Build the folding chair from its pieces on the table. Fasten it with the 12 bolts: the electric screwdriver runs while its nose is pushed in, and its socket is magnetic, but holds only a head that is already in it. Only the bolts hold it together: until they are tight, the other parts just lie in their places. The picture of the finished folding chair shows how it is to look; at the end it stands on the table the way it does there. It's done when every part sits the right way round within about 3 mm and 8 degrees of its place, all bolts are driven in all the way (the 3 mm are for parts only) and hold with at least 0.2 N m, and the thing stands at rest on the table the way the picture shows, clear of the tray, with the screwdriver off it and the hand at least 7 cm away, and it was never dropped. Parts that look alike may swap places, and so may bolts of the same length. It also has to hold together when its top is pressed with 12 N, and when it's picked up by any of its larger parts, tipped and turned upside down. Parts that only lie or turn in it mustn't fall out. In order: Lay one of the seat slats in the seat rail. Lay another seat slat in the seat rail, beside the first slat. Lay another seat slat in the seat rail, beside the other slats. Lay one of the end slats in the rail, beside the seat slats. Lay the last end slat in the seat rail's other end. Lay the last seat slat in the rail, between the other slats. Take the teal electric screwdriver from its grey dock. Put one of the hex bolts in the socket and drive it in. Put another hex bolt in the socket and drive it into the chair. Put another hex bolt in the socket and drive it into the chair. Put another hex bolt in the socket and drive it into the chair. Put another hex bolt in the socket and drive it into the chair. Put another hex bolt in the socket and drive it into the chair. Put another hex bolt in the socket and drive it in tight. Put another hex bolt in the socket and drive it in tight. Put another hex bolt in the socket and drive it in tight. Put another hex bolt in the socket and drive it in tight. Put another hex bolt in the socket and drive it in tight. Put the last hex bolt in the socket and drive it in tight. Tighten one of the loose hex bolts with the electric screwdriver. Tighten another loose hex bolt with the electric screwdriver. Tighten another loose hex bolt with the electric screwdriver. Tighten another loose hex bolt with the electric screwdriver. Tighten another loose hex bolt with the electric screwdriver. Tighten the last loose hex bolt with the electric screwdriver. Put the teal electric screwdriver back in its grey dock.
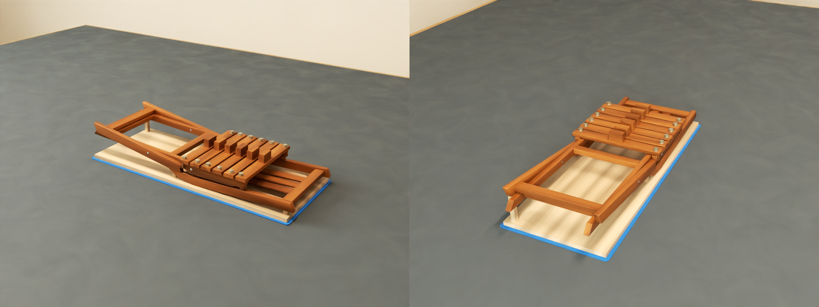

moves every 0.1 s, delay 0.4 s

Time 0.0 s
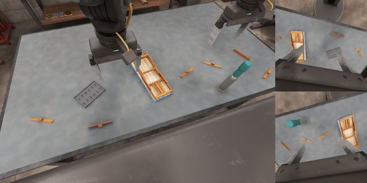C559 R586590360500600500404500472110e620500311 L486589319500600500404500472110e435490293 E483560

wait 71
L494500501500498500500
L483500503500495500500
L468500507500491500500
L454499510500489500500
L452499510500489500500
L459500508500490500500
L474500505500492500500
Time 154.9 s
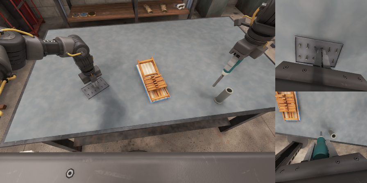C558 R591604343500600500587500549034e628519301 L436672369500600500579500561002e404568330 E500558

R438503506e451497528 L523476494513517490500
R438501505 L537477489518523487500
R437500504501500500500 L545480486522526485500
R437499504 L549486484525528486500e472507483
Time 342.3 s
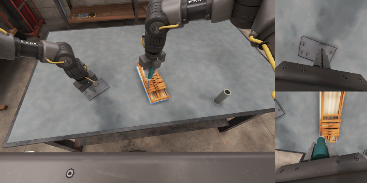C558 R518633358500600502587500549034e568537334 L439667357513599512434517427002e391557326 E500558

R500501500500499500500 L547497495506474470500
R500498500500498500500 L547498494504475468500
R500497500500497500500 L547498495503477467500
R501496499500496500500 L549497496502479466500
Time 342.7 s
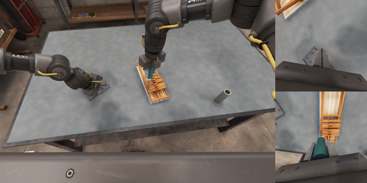C558 R518632358500600502587500549034e568537333 L459663355538586536482545412002e381568319 E500558

R501494499 L550496496501481465500e515561481
R501493500e500493498 L550497496501483464500
R501494500 L549496497500485462500
L545495498499487462500
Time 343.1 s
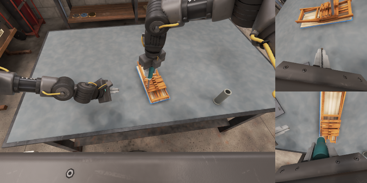C558 R518632358500600501585499552034e569536333 L478661353556564553530544415002e380588311 E500558

L536493499499490467500
L528493499499494473500
L517493499500497483500
L507493499e508504498
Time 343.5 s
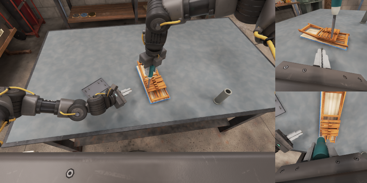C558 R518629358500600502585499553034e568534333 L494659352567539564560522423002e387605306 E500558

L501494499
L500497500500500500500
hold
hold
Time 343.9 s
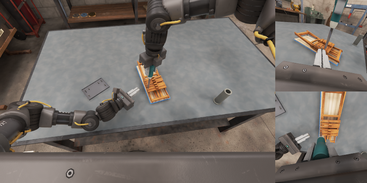C558 R518629358500600501585500553034e568534333 L503656351570518569570500428002e396620299 E500558

L500499500
hold
hold
hold
hold
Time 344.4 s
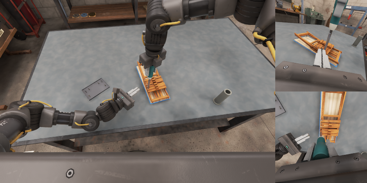C558 R518630358500600501585500553034e568534333 L503656351570518569570500428002e397619299 E500558

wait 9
R500494499
R499484498
R496471497500501500500
R489461494
R481459490500502500500
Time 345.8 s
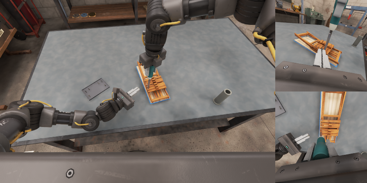C558 R518630358500600501585499553034e568534333 L503656351570518569570500428002e396619299 E500558

R472468486500502500500
R469480485500502500500
R474493486500502500500
R483500491
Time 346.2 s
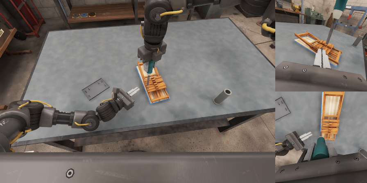C558 R515618356499600502585500552034e568528331 L503656351570518569570500428002e396619299 E500558

R491505495
R496506499
hold
R499502500
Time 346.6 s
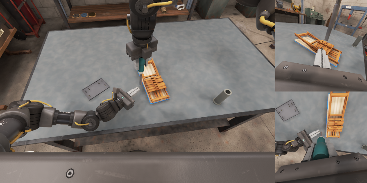C558 R505612351500600502587499549034e560523329 L503656352570518569570500428002e397619299 E500558

hold
hold
hold
hold
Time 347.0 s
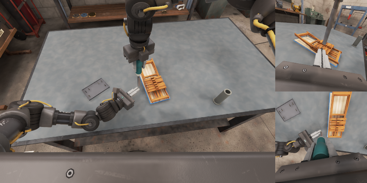C558 R503614351499600502587500549034e558525330 L503656351570518569570500428002e397619299 E500558

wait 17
L500497499
L500493498
L501491498
L501492499
L501494501
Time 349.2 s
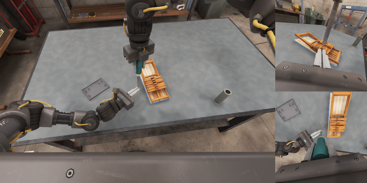C558 R503614351499600502587500549034e558525330 L503656351571518569570500428002e396619299 E500558

L500495502
L500497500
L500499498
hold
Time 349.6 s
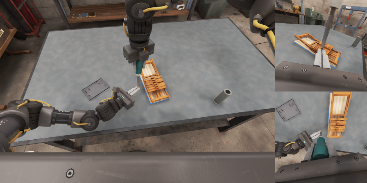C558 R503614351499600502587500549034e558525330 L503653351570518569570500428002e396618300 E500558

R500499500 L501500500
L500500500
L499500499
L500499498
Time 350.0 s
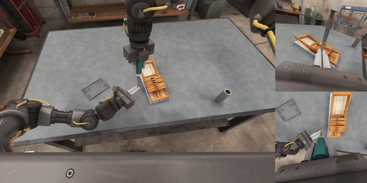C558 R503614351499600502587500549034e558525330 L503652351570518569570500428002e396618300 E500558

L502499499
L501499500
L497499501
L497499500
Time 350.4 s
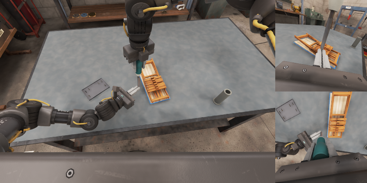C558 R503614351499600502587500549034e558525330 L503652351570518569570500428002e395618300 E500558

L500499500
hold
hold
hold
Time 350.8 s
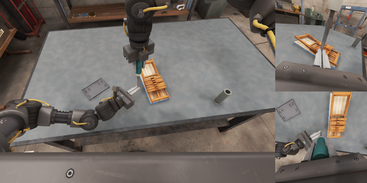C558 R503614351499600502587500549034e558525330 L503652351570518569570500428002e395618300 E500558

L500499499
hold
hold
hold
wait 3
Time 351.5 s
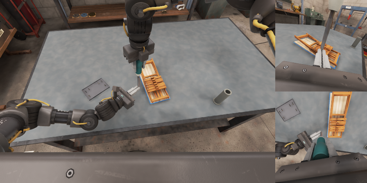C558 R503614351499600501587500549034e558525330 L503652351570518569570500428002e395618300 E500558

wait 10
L500500499
L501501499
L501501500
L500501501
L499500500
L498500499
hold
L501500500
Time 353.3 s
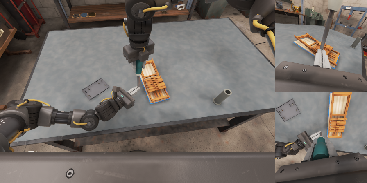C558 R503614351499600502587500549034e558525330 L503652351571518569570500428002e396618300 E500558

L501499501
L499499501
L499499500
L501499498
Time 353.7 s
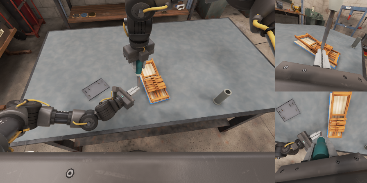C558 R503614351499600502587500549034e558525330 L503652351571518569570500428002e395618300 E500558

L502499500
L500499502
L499499501
L499499497
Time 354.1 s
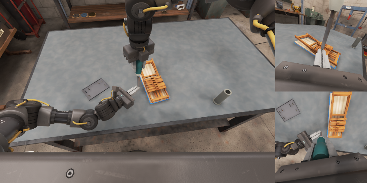C558 R503614351499600501587500549034e558525330 L503652351570518569570500428002e395618300 E500558

L501500497
L502499500
L500499501
R500499500 L497499499
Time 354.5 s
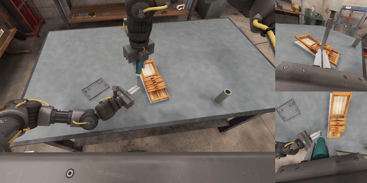C558 R503614351499600502587500549034e558525330 L503652351570518569570500428002e395618300 E500558

L497499498
L500499498
hold
hold
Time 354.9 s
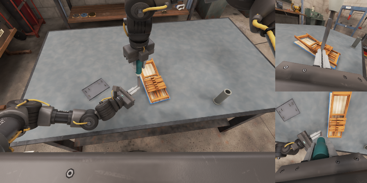C558 R503614351499600501587500549034e558525330 L503652351570518569570500428002e395618300 E500558

L500499500
hold
hold
hold
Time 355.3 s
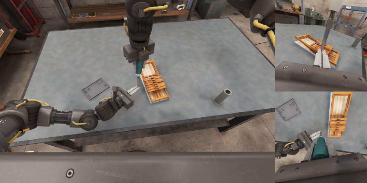C558 R503614351499600501587500549034e558525330 L503652351570518569570500428002e395618300 E500558

L500499499
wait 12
L501497500503500497500
R500500501 L501495500506500494500
L501493501508500492500
L501493500508500492500
L501494500507500493500
hold
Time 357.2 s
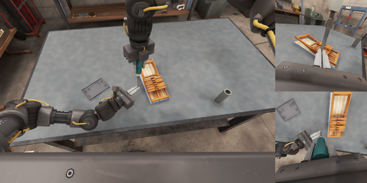C558 R503614351499600501587500549034e558525330 L503651351571515569570500428002e396619299 E500558

L501498500
L501499500
R500502500501499500500
R499502500501496500500 L500499499
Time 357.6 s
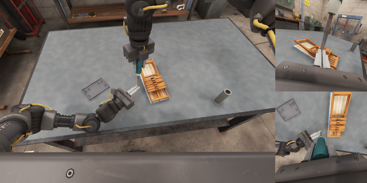C558 R503614351499600501587500549034e558524330 L503650351571504570570500428002e397622297 E500558

R500502500500495500500
R500502500500495500500
R500501500501496501500 L500499500
L500500500
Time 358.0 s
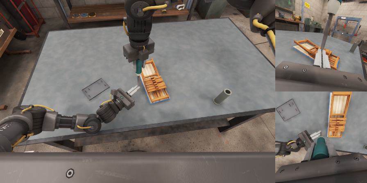C558 R503614351500600501587500550034e558524330 L504650351571503570570500429002e398623296 E500558

L500500500
hold
hold
hold
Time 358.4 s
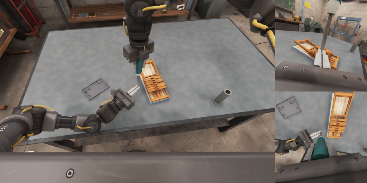C558 R503614351500600501584500555034e558524330 L504651351571503570570500429002e398623296 E500558

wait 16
L500501499
L500502500
L501503500
hold
hold
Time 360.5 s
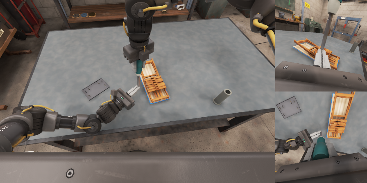C558 R503614351499600501583500556034e558524330 L503651351571502570570500429002e398623296 E500558

hold
hold
hold
hold
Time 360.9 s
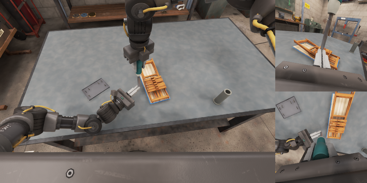C558 R503614351500600501583500556034e558525330 L504651351571501570570500429002e399623296 E500558

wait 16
L500500499
L500499499
hold
L500499500500500501515
L500499500500500501508
hold
hold
L499499499
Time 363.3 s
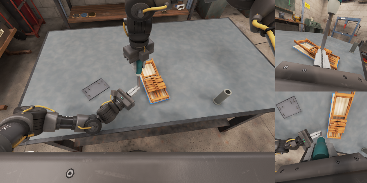C558 R503614351500600501583500556034e558524330 L503651351571502570570500429002e398623296 E500558

L495499494
L488500489499500500500e489496497
L478500485496500500500
L470500485492500499506
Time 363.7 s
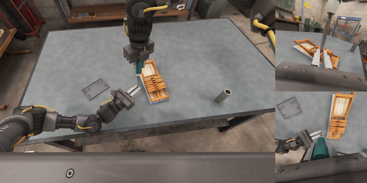C558 R503614351499600501583500556034e558524330 L503651351571502570570500429010e398623296 E500558

L462503489482499500500
L458506495472497500500
L456505501466495500497
L456505503465493501500e461450509
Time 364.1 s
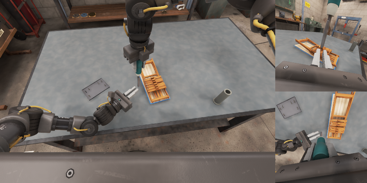C558 R503614351499600501583500556034e558524330 L497651347571505570570498429010e390620294 E500558

L458505505465491502500
L458507506465489503500
L457507509466486503500
L456508510467485504500
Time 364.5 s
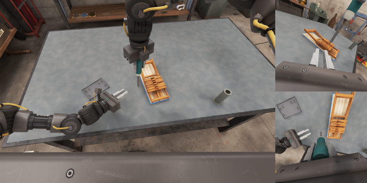C558 R503614351499600501583500556034e558525330 L481653346568530567573473438013e374605294 E500558

L457507510468483505500
R501499500 L457508508468481507500e504457523
R506499500500501500500 L456508508469480508500
R512500501500502500500 L455509509471479510500
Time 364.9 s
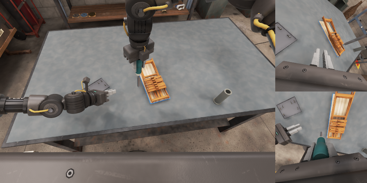C558 R503614351499600501583500556034e558524330 L465655349557560556582453467013e366586299 E500558

R523505503500503500500 L455510509472477511500
R530510505500503500500 L459511510474476512500
R534516506500503500500 L460514510475475513500e529486529
R530519506500503500500 L463516510477476514500
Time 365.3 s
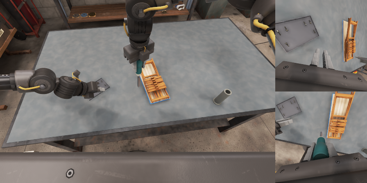C558 R504614351499600501584500555034e560525330 L448659352539584538589455508013e368572306 E500558

R520520504500503500500 L468517508481478514500
R511518502500503500500 L477518505485483512500
R504513499 L488516502491490508500
R501509499 L496513501
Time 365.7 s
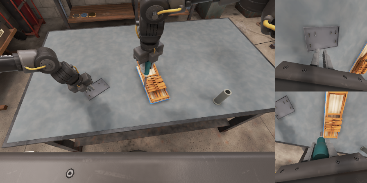C558 R515619353499600502586500552034e570528331 L432664356516597516585478548013e377567316 E500558

R500504499 L500507500
R500502499 L501503500
hold
hold
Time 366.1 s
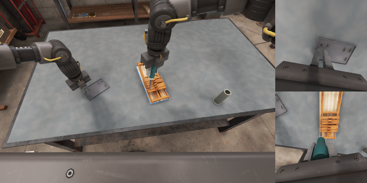C558 R520626353499600501587500549034e573533332 L424671358501600500575499566013e386570321 E500558

hold
hold
hold
hold
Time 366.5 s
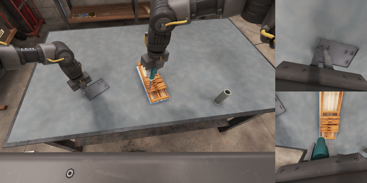C558 R520628353499600502587500549034e572534332 L424672358500600500575500566013e387571322 E500558

hold
hold
hold
hold
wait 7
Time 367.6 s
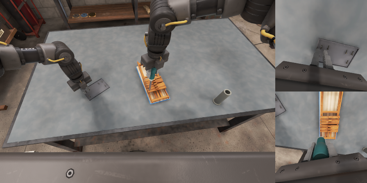C558 R520628353499600501587500549034e572533332 L424672358500600500575500566013e387571322 E500558

hold
hold
hold
hold
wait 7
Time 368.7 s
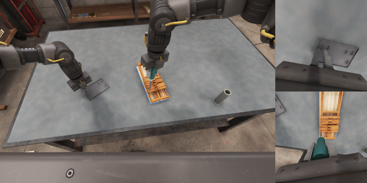C558 R520628353499600501587500549034e572533332 L424672358500600500575500566013e387571322 E500558

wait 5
L500500499500499500488
R498500502 L496501501
R497503505 L491503504
R496504505 L489505506
R498504503 L490506505
R499502501 L493505504
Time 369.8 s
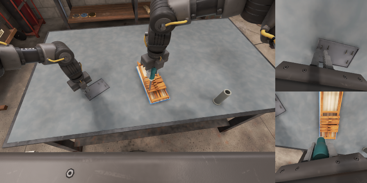C558 R520628353499600501587500549034e572534332 L424672358500600500575500567010e387571322 E500558

L497503501
L500502500
R500500500 L500503499
L501503499
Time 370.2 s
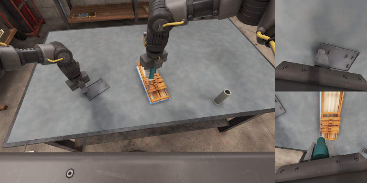C558 R519629355499600501587500549034e571535333 L420674360500600500575500567000e386572321 E500558

L504502498
R499500500 L507502498
L509502499
R500501500 L509502498
